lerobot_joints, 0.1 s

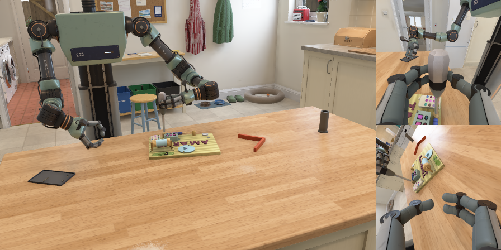R joints 16 -2 83 54 -95 56, 501 -33 102, -1 82 -57, 65 -43 -62, 14, tips 0 -16 129, 12 15 131, -12 15 131. L joints 1 41 83 120 -103 -7, 378 263 191, -16 -97 -17, -99 16 -1, 27, tips 0 22 144, 12 -22 146, -12 -22 146. Torso joints 731. Base. Camera 1845 -94 617, -89 29 -34, 32 95 -4
{"right_j1.pos": 15.6, "right_j2.pos": -1.7, "right_j3.pos": 83.0, "right_j4.pos": 53.7, "right_j5.pos": -95.3, "right_j6.pos": 56.4, "right_grip.pos": 11, "right_thumb_x.pos": 0.0, "right_thumb_y.pos": -16.2, "right_thumb_z.pos": 129.5, "right_index_x.pos": 11.5, "right_index_y.pos": 15.1, "right_index_z.pos": 131.0, "right_middle_x.pos": -11.5, "right_middle_y.pos": 15.0, "right_middle_z.pos": 130.8, "left_j1.pos": 0.7, "left_j2.pos": 40.7, "left_j3.pos": 83.0, "left_j4.pos": 120.0, "left_j5.pos": -102.7, "left_j6.pos": -7.4, "left_grip.pos": 22, "left_thumb_x.pos": 0.0, "left_thumb_y.pos": 21.9, "left_thumb_z.pos": 144.3, "left_index_x.pos": 11.5, "left_index_y.pos": -22.5, "left_index_z.pos": 146.3, "left_middle_x.pos": -11.5, "left_middle_y.pos": -22.3, "left_middle_z.pos": 146.3, "t1.pos": 730.8, "forward.pos": 0.0, "left.pos": 0.0, "turn_left.pos": 0.0}

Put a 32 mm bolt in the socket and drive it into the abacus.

{"right_j1.pos": 15.6, "right_j2.pos": -1.8, "right_j3.pos": 83.0, "right_j4.pos": 53.7, "right_j5.pos": -95.3, "right_j6.pos": 56.4, "right_grip.pos": 11, "right_thumb_x.pos": 0.0, "right_thumb_y.pos": -16.4, "right_thumb_z.pos": 129.5, "right_index_x.pos": 11.5, "right_index_y.pos": 15.3, "right_index_z.pos": 131.0, "right_middle_x.pos": -11.5, "right_middle_y.pos": 15.3, "right_middle_z.pos": 130.8, "left_j1.pos": 0.7, "left_j2.pos": 40.6, "left_j3.pos": 82.8, "left_j4.pos": 119.6, "left_j5.pos": -102.7, "left_j6.pos": -7.5, "left_grip.pos": 10, "left_thumb_x.pos": 0.0, "left_thumb_y.pos": -9.0, "left_thumb_z.pos": 129.3, "left_index_x.pos": 11.5, "left_index_y.pos": 2.3, "left_index_z.pos": 136.7, "left_middle_x.pos": -11.5, "left_middle_y.pos": 2.8, "left_middle_z.pos": 136.1, "t1.pos": 730.6, "forward.pos": 0.0, "left.pos": 0.0, "turn_left.pos": 0.0}
